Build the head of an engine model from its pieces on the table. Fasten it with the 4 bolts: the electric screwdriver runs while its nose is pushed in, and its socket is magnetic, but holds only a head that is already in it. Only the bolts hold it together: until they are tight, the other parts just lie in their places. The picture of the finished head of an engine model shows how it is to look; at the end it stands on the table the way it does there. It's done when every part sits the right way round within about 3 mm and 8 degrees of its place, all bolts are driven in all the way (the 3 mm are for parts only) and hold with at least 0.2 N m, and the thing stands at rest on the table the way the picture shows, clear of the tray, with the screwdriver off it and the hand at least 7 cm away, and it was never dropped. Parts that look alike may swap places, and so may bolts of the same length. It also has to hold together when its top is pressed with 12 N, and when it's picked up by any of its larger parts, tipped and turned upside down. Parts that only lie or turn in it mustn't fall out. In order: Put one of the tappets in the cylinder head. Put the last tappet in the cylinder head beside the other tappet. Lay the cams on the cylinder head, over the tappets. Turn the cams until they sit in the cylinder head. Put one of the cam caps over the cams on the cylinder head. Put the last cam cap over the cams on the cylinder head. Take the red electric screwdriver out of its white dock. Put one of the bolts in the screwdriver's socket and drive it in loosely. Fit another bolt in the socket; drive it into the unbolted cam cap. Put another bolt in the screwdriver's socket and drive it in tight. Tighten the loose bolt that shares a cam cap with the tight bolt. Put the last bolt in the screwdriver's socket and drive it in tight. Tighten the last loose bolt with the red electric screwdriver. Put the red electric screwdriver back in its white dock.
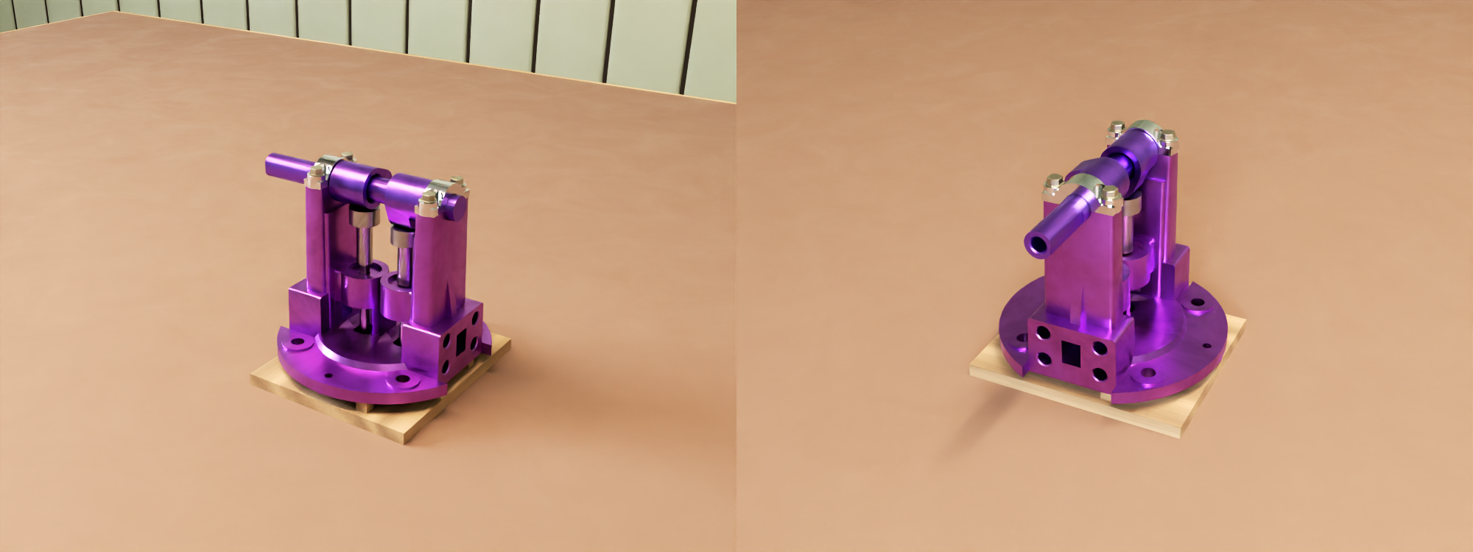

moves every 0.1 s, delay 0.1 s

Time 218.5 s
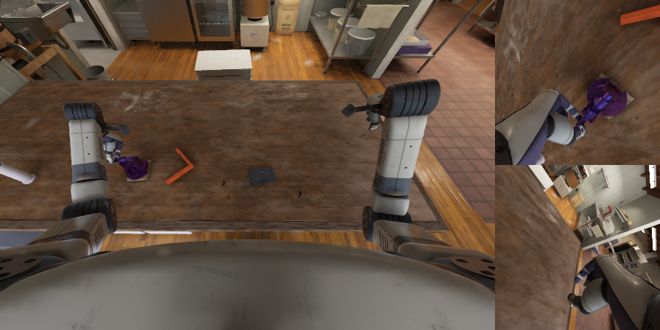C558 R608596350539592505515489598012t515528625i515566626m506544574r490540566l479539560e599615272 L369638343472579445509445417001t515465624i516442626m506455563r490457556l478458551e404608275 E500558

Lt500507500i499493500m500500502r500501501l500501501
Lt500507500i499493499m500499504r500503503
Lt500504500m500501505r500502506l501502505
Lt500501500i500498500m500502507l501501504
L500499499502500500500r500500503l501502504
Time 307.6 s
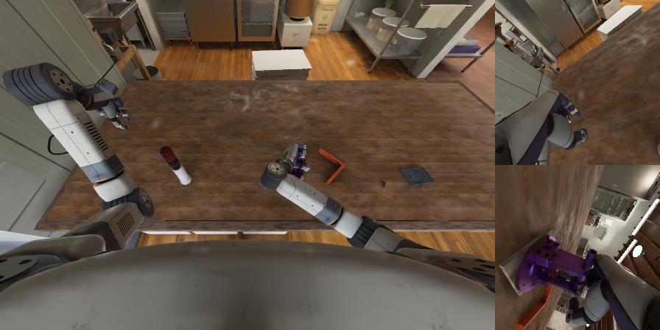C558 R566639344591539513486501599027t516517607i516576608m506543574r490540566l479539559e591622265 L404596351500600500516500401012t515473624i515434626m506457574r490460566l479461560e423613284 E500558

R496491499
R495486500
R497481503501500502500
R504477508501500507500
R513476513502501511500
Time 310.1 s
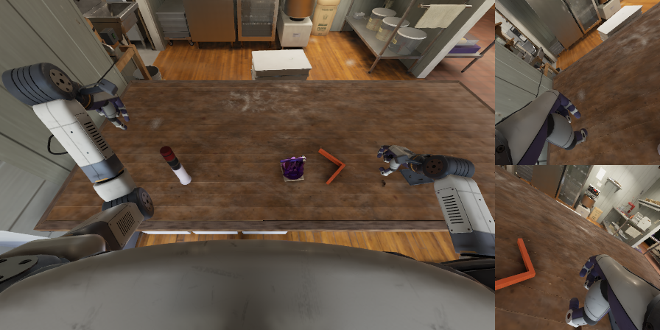C558 R641642337486598513520490597027t516517607i516576608m506543574r490540566l479539559e627602227 L404595351500600500516500401012t515473624i515434626m506457574r490460566l479461560e423613284 E500558

R525530478498503518500
R521529479498503516500
R516527483499503513500
R510522488499502509500
R505515494499501505500
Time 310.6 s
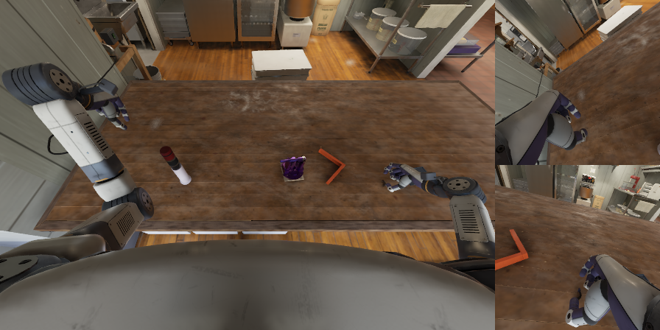C558 R652657327460591513528499596027t516517607i516576608m506543574r490540566l479539559e625604227 L404595351500600500516500401012t515473624i515434626m506457574r490460566l479461560e423613284 E500558

R501508498
hold
hold
R500500500
hold
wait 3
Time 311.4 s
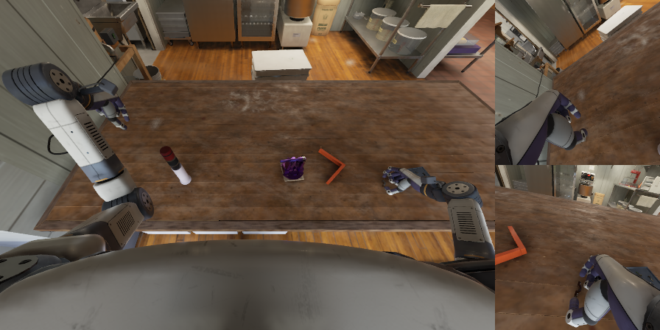C558 R652660326457590512528500596027t516517607i516576608m506543574r490540566l479539559e624605228 L404595351500600500516500401012t515473624i515434626m506457574r490460566l479461560e423613284 E500558

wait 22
R501501500
R501502500
R500502500
R500503500
R500505500
R500506500
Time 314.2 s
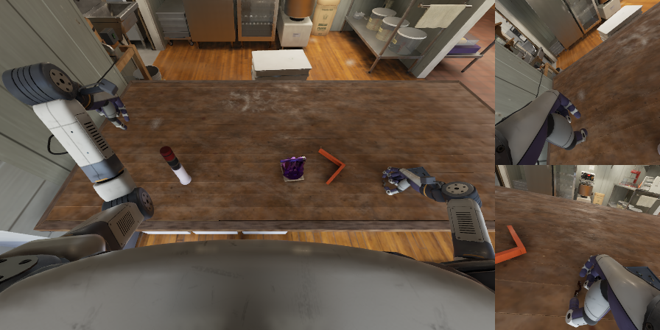C558 R652661326457590512528500596027t516517607i516576608m506543574r490540566l479539559e624605229 L404595351500600500516500401012t515473624i515434626m506457574r490460566l479461560e423613284 E500558

R500506500
R500505500
R500505500501500500500
R500500500500500500500t500501500
hold
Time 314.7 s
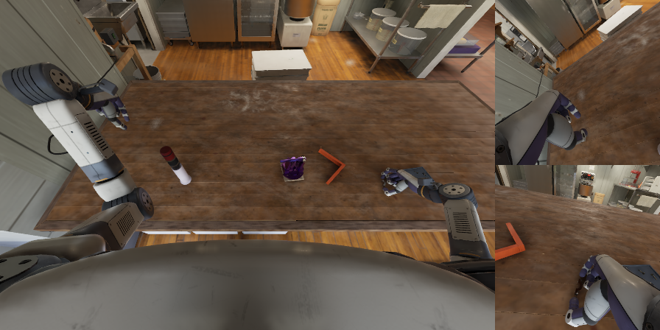C558 R653663326457590513528499596027t516517606i516576608m506543574r490540566l479539559e623606230 L404596351500600500516500401012t515473624i515434626m506457574r490460566l479461560e423613284 E500558

hold
hold
hold
hold
hold
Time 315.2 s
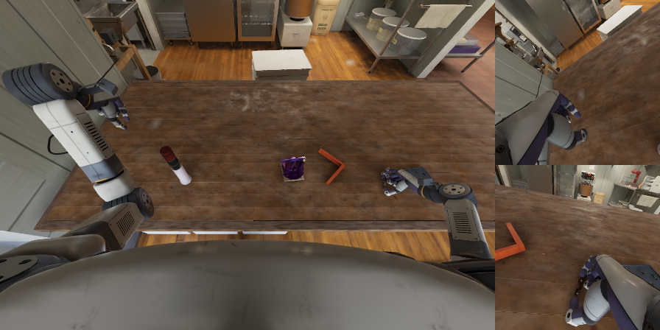C558 R653663326457590512528500596026t516518606i516576608m506543574r490540566l479539559e623606230 L404596351500600500516500401012t515473624i515434626m506457574r490460566l479461560e423613284 E500558

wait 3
Rt500503500i500496500
Rt501505500i501495500
hold
Ri501495500
R500501500i500495500
Ri500495500
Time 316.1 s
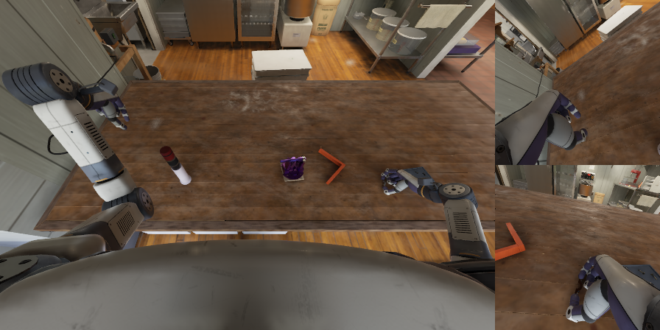C558 R653663326457590512528500596018t517523606i517570608m506543574r490540566l479539559e623606229 L404595351500600500516500401012t515473624i515434626m506457574r490460566l479461560e423613284 E500558

Rt500503500i500495500
Rt500499500i500499500
R500501500t500502499i501498499m500500499r500500499l500500499
R500502500m500500497r500500497l500500497
Rt500504499i501496498
Ri500496499m500500497r500500497
R500502500m500500497r500500497l500500498
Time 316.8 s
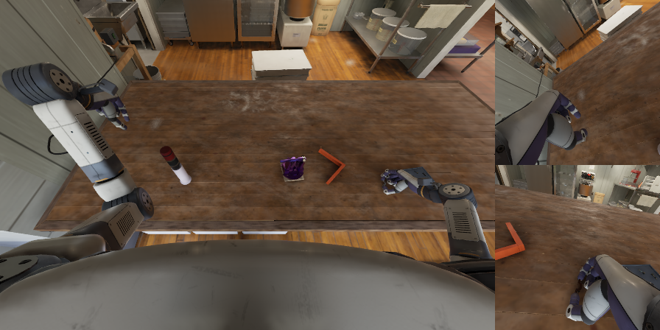C558 R653663326457590512528500596016t517524606i518567607m506544572r490540564l479539558e623606230 L404596351500600500516500401012t515473624i515434626m506457574r490460566l479461560e423613284 E500558

Rm500500497l500501498
Rm500500497r500501498
Rr500501498l500501498
Rm500501498
Rr500501499
hold
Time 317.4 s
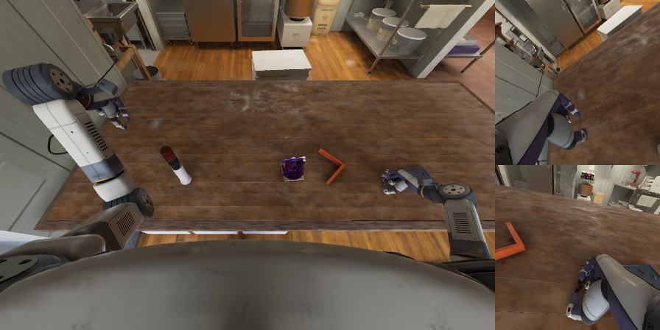C558 R653663326457590513528500596015t518525606i517567607m507544567r490541559l478541553e623606230 L404596351500600500516500401012t515473624i515434626m506457574r490460566l479461560e423613284 E500558

Re492508504
hold
Rt499501499
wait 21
Rt498502499
hold
hold
hold
R500502500
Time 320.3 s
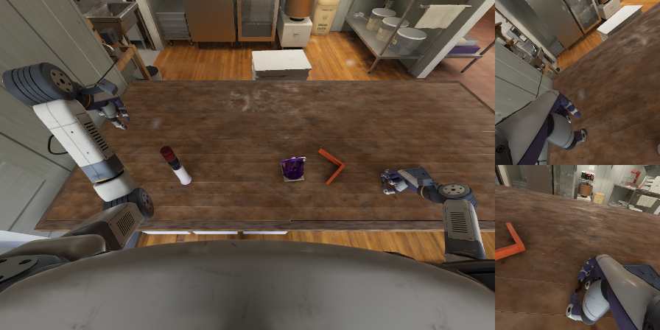C558 R653663326457590513528500596015t517525606i517566607m506545566r490542559l478541553e621608231 L404596351500600500516500401012t515473624i515434626m506457574r490460566l479461560e423613284 E500558

R500499500
R499495500500499500500
R496487500501499498500
R491479501501499495500t500501499
R481476502501498491500
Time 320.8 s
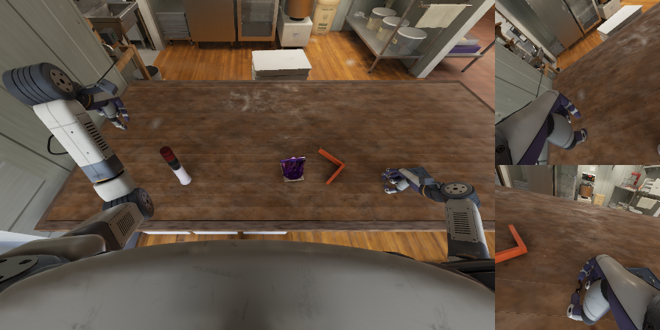C558 R651660326459590513527499596015t516525606i517567608m506545566r490542559l478541553e621608229 L404596351500600500516500401012t515473624i515434626m506457574r490460566l479461560e423613284 E500558

R472475504501498486500
R465477505501497484500
R461479506501497483500
R460481506500497483500
R459482506500496482500
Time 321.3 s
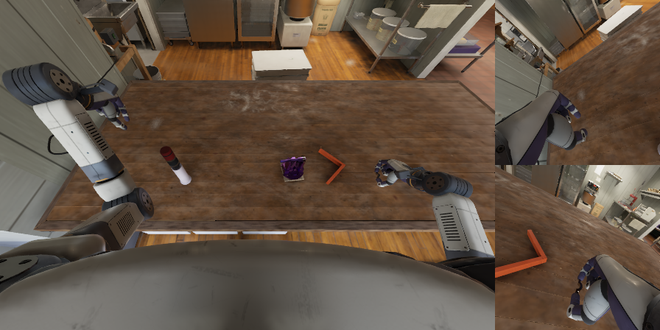C558 R636648328485598513521491597015t516525606i517567608m506545566r490542559l478541553e621606219 L404596351500600500516500401012t515473624i515434626m506457574r490460566l479461560e423613284 E500558

R459484507500496482500
R459485507500496483500
R458486507499496482500
R457487507499497481500
R456488507499497482500
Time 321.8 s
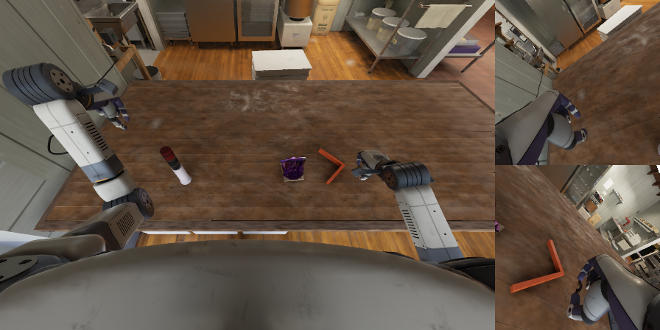C558 R614639332518598512510486599015t516525606i517567608m506545566r490542559l478541553e616611221 L404596351500600500516500401012t515473624i515434626m506457574r490460566l479461560e423613284 E500558

R456489507499497482500
R456490507498497482500
R456491507498497482500
R455493507498497481500
R455495507497497481500
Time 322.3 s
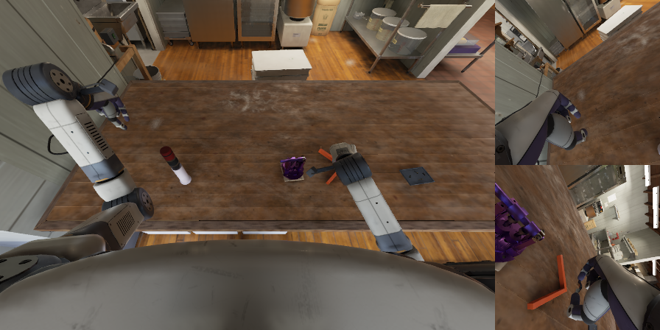C558 R592633335549587511500487599015t516525606i517566608m506545566r490542559l478541553e607619235 L404596351500600500516500401012t515473624i515434626m506457574r490460566l479461560e423613284 E500558

R455496507497497482500t501501500
R455497507497497482500
R455499507496498482500
R456500507496498482500t500502499
R456504507497498482500
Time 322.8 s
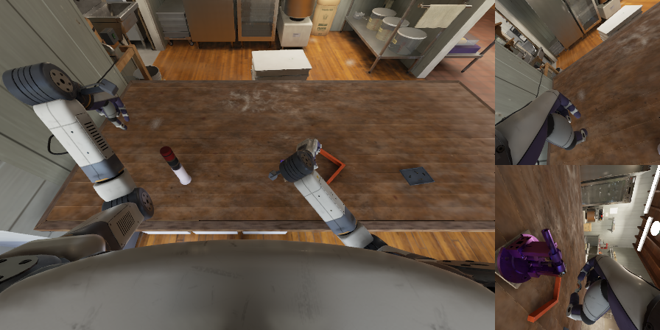C558 R571631339572568509493494600015t518525607i517566608m506545566r490542559l478541553e590626253 L404596351500600500516500401012t515473624i515434626m506457574r490460566l479461560e423613284 E500558

R458507506497498483500
R466511505497499486500t499501499
R476513503498499489500
R487512501499499494500
R496508500
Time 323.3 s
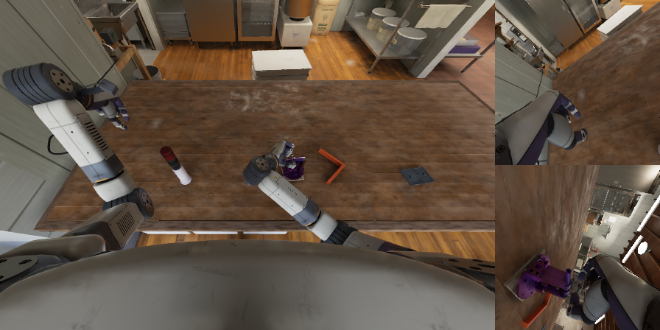C558 R551635342589544509490502599015t517525607i517566608m506545566r490542559l478541553e574627263 L404596351500600500516500401012t515473624i515434626m506457574r490460566l479461560e423613284 E500558

R500504500
hold
hold
hold
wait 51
R500501500500500499500
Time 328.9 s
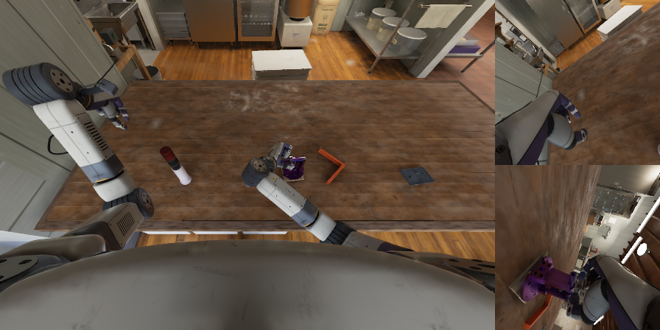C558 R551636342589544509489502599015t517525607i517566608m507545566r490542559l478541553e573627263 L404596351500600500516500401012t515473624i515434626m506457574r490460566l479461560e423613284 E500558

R499502500500499498500
R499503500501498496500
R499503500501497496500
R498503500501497496500
R499502500
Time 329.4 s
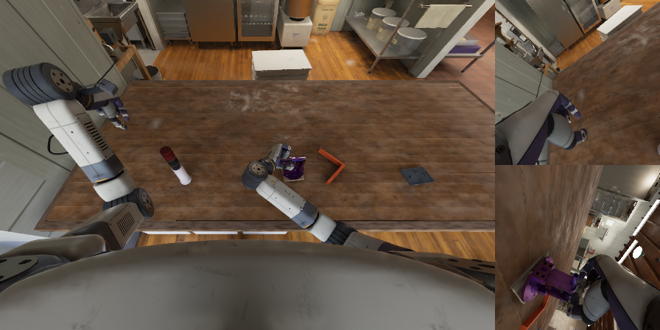C558 R550637342591539512486501599015t517525607i517566608m506545566r490542559l478541553e574627262 L404596351500600500516500401012t515473624i515434626m506457574r490460566l479461560e423613284 E500558

hold
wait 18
Ri501496498
hold
hold
hold
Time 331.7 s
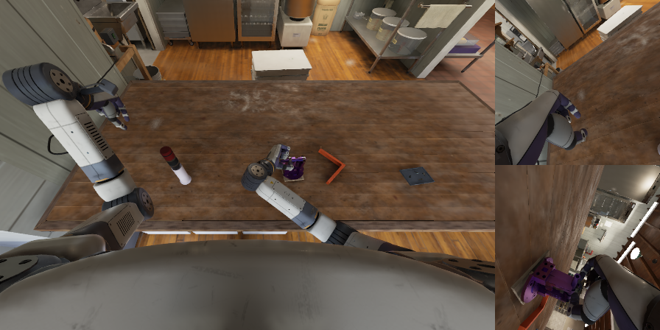C558 R550638342592538513485501599015t517525607i517566608m506545566r490542559l478541553e574627262 L404596351500600500516500401012t515473624i515434626m506457574r490460566l479461560e423613284 E500558

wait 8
R500502500
R500505499
hold
R500502500
hold
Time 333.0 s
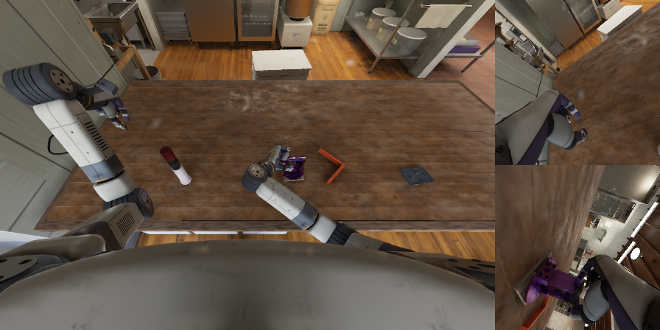C558 R550639342592538513485501599015t517525607i518566608m507545566r490542559l478541553e574627262 L404596351500600500516500401012t515473624i515434626m506457574r490460566l479461560e423613284 E500558

R500501500
hold
hold
hold
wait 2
Ri500497499
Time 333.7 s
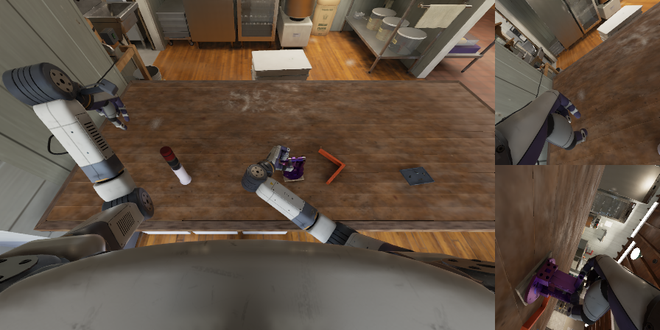C558 R550639342592538513485501599015t517525607i518566608m506545566r490542559l478541553e574627262 L404596351500600500516500401012t515473624i515434626m506457574r490460566l479461560e423613284 E500558

Rt500501500i500499500
Rt500499500i500501500
Rt500497501i500503500
Rt500494501i500505500
Rt498492500i499509499m500499503r500500502l500500502
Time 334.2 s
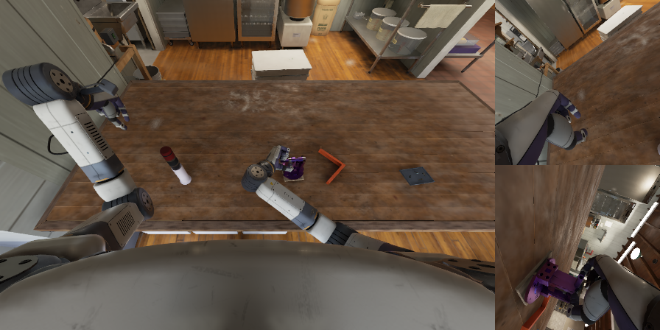C558 R550639342592538513485501599018t517523607i517568608m506545566r490542559l478541553e574627262 L404596351500600500516500401012t515473624i515434626m506457574r490460566l479461560e423613284 E500558

Rt499495499i499507499m500499505r500500503
Rm500500506r500501504
Rm500500505r500500502l500500502
Rr500500502
hold
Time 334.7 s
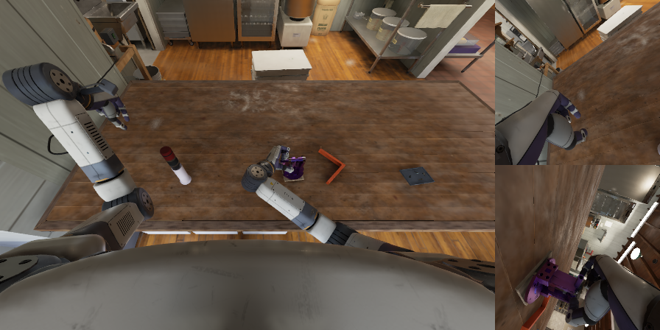C558 R550639342592538513485501599027t516517606i516576607m506544573r490542563l478541556e574627262 L404596351500600500516500401012t515473624i515434626m506457574r490460566l479461560e423613284 E500558

Rr500500502l500500502
Rm500500501r500499501
Rr500499501
Rr500499502l501499502
hold
Rl501499501
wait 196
R499499500
R498496500
R496492500e499499506
R494486499
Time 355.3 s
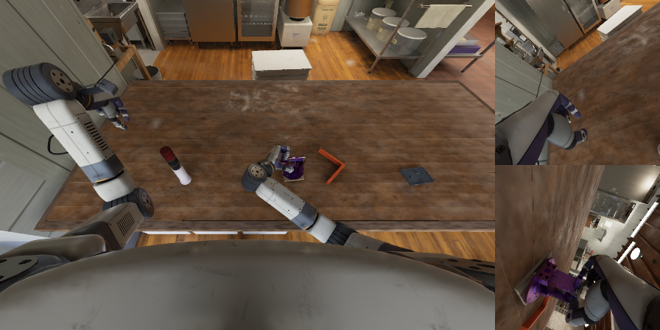C558 R550639342592538513485501599027t516517606i516576607m506544574r490541566l479539560e574627262 L404596351500600500516500401012t515473624i515434626m506457574r490460566l479461560e423613284 E500558

R498479499501500502500
R505472500502501505500
R516468502502502507500
R526466504503503510500e510498500
R535467506504503511500e509500494
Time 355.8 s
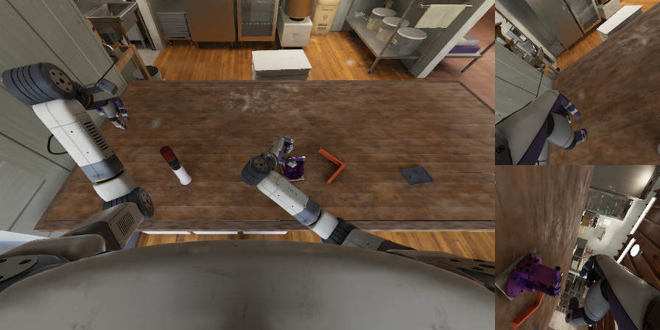C558 R552627342589544513486498599027t516517606i516576607m506544574r490541566l479539560e575626265 L404595351500600500516500401012t515473624i515434626m506457574r490460566l479461560e423613284 E500558

R539470506504503512500
R541472506504504512500
R543474507503504511500
R545477507503504511500
R545479507503504512500
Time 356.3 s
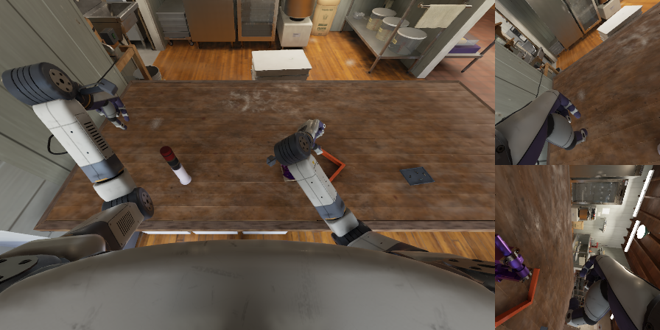C558 R572611345578561511494489599027t516517606i516576607m506544574r490541566l479539560e583625264 L404595351500600500516500401012t515473624i515434626m506457574r490460566l479461560e423613284 E500558

R545480507503504512500
R547479507503505512500
R547480507503505511500
R544482507503505511500e516490508
R537484505502504509500
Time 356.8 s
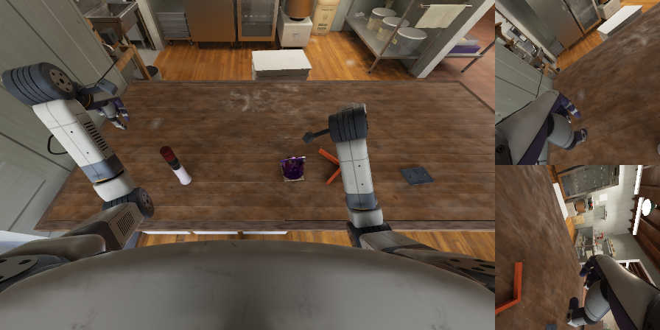C558 R596601348563577509506484599027t516517606i516576607m506544574r490541566l479539560e591621266 L404595351500600500516500401012t515473624i515434626m506457574r490460566l479461560e423613284 E500558

R527487503501503507500
R515492502501502504500
R506497501
hold
R500500500
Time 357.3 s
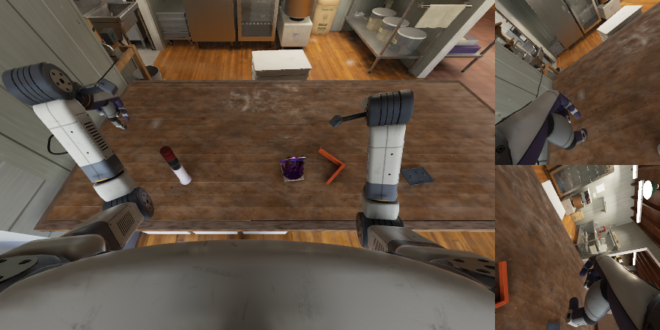C558 R608596350555583508512483598027t516517606i516576607m506544574r490541566l479539560e595618269 L404595351500600500516500401012t515473624i515434626m506457574r490460566l479461560e423613284 E500558

hold
hold
B500498500
B500489500
B500475500
B500461500
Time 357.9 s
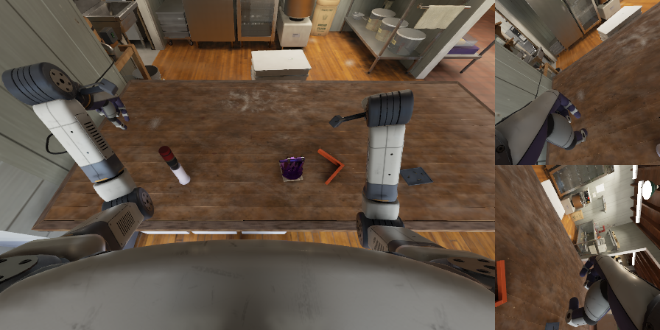C558 R609595350555583508512483598027t516517606i516576607m506544574r490541566l479539560e596618269 L404596351500600500516500401012t515473624i515434626m506457574r490460566l479461560e424613284 E500558

B500450500
B500443500
B500441500
B500442500
B500447500
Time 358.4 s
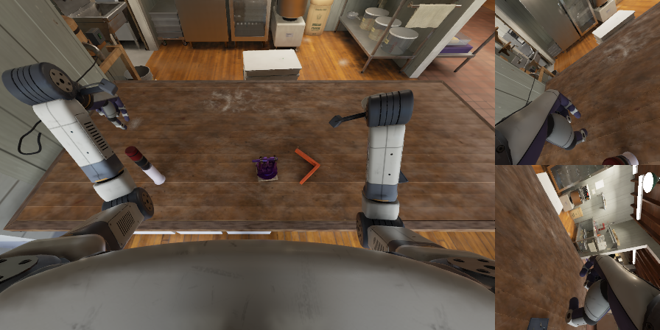C558 R608596350555583508512483598027t516517606i516576607m506544574r490541566l479539560e595618269 L404595351500600500516500401012t515473624i515434626m506457574r490460566l479461560e423613284 E500558

B500455500
B500468500
B500481500
hold
hold
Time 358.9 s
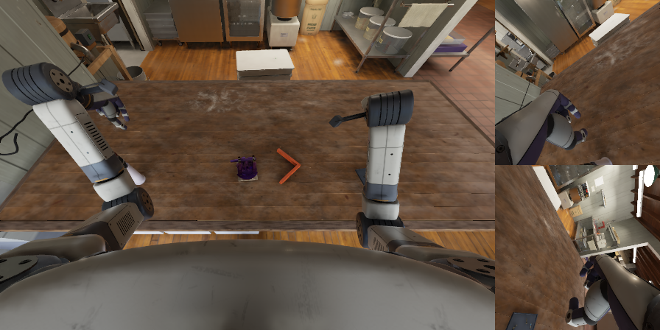C558 R608596350555583508512483598027t516517606i516576607m506544574r490541566l479539560e594618269 L403595351499600500516500401012t515473624i515434626m506457574r490460566l479461560e421613284 E500558

hold
hold
hold
hold
hold
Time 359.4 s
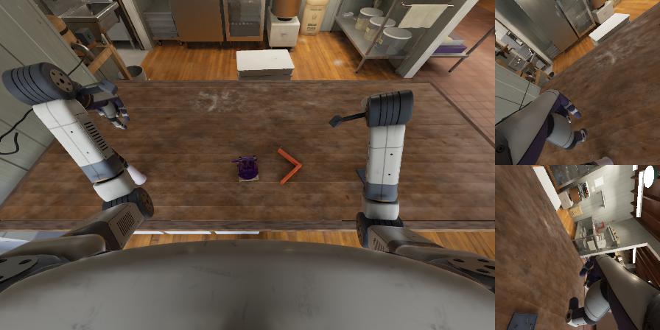C558 R608596350555583508512483598027t516517606i516576607m506544574r490541566l479539560e595618269 L404595351500600500516500401012t515473624i515434626m506457574r490460566l479461560e423613284 E500558

hold
hold
hold
hold
hold
